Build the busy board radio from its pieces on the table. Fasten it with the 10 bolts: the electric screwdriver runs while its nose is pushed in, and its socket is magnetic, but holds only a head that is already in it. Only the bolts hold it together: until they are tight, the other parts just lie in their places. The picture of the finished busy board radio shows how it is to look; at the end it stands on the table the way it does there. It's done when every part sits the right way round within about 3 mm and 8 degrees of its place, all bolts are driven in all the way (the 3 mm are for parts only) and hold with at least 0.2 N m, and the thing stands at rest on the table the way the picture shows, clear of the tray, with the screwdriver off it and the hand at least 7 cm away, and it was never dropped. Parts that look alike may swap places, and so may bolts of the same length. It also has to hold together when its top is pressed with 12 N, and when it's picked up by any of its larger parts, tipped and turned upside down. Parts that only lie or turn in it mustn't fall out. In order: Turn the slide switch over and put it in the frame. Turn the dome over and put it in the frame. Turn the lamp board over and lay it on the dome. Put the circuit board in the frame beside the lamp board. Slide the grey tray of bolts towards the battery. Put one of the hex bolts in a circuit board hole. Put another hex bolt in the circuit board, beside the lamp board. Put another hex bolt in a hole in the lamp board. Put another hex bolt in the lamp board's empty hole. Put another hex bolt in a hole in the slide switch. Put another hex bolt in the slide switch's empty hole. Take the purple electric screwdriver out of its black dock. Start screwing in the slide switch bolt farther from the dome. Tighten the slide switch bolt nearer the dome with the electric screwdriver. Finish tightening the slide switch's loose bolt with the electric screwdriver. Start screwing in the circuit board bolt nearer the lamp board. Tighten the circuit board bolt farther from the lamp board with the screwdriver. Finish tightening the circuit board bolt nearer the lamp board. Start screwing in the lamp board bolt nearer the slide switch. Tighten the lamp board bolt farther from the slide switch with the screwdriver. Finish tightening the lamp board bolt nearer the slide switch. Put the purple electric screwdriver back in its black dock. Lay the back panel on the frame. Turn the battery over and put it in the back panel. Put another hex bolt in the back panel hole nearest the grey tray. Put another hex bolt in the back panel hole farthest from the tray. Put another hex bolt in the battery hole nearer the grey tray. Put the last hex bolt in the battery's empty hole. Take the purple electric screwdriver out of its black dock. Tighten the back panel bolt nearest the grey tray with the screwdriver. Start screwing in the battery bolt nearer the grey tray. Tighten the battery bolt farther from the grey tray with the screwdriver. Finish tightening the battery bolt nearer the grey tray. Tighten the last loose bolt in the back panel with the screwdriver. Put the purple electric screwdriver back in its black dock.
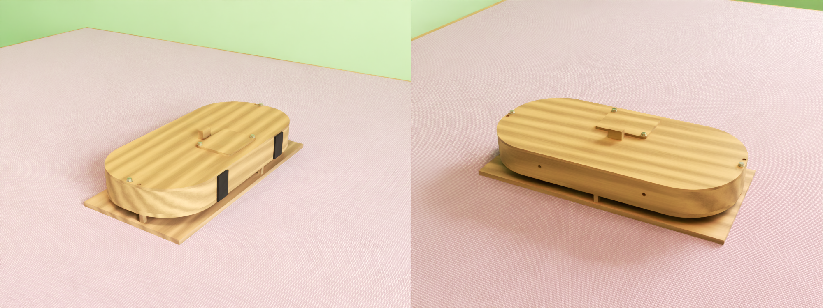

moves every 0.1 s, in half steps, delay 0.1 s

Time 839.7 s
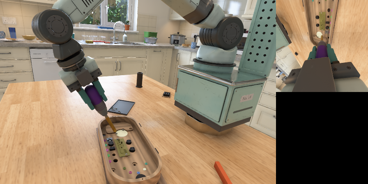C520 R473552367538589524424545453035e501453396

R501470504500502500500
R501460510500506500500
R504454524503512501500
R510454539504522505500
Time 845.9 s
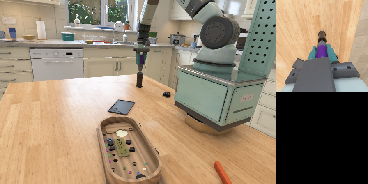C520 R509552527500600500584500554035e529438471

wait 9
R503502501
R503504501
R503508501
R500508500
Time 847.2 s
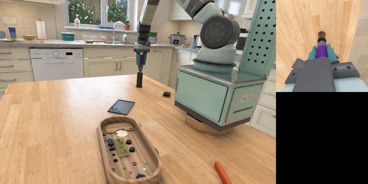C520 R509552527500600500584500554035e529438471

R500510500
R500510500
R501510502
R500510500
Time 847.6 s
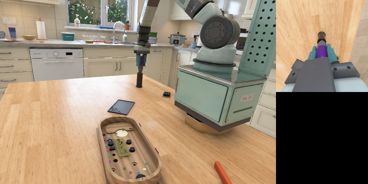C520 R510555527500600500584500554035e529439472

R500508500
R502506499
hold
R503502501
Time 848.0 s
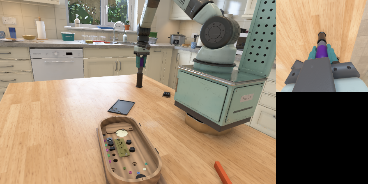C520 R509557527499600499584501554035e529440473

hold
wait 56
R503500501501500497528
hold
hold
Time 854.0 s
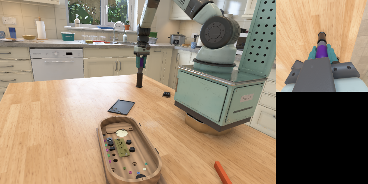C520 R509557527500600500584501554035e528440473

hold
hold
hold
hold
R498496501
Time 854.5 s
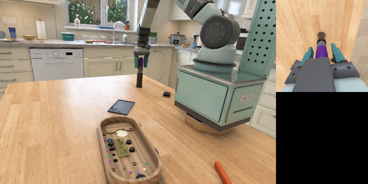C520 R510557527500600500584500554063e528440473

R498486501
R498468501
R499450503
R498434501
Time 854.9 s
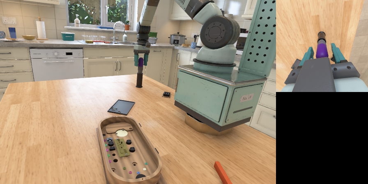C520 R509552527500600500584500554063e529439471

R496426495500498500468
R488430477500494500500
R479444459500490500500
R471462436499484498500
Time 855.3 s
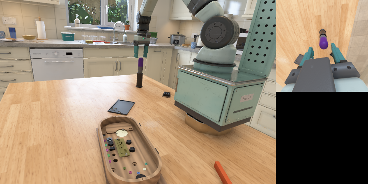C520 R508538524500600500583500556054e532432465

R465480419499480498500
R460492406499478498500
R460498400499476498500
R461504397499476498500
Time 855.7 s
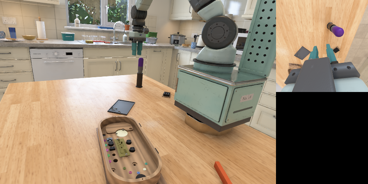C520 R500534507501600500574499567031e532425454

R464508392499476498500
R468510392502478499500
R475512394502478499500
R479512393500480500500
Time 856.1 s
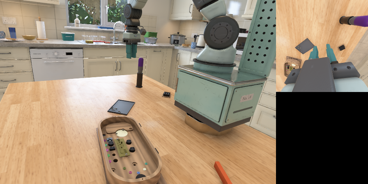C520 R493536486502600502562498579031e531421443

R483514392499480498500
R485514393499480498500
R487514392500480500500
R490512389500480500500
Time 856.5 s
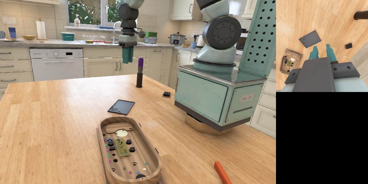C520 R490539463503600502550497587031e531418433

R495512389500480500500
R498512393500480500500
R500512392500480500500
R503512390500482500500
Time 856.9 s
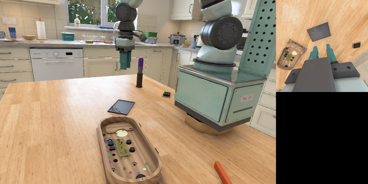C520 R489541441502600503536496593031e532417423

R509514388500482500500
R513514393498482501500
R516514395498482501500
R519512393500482500500
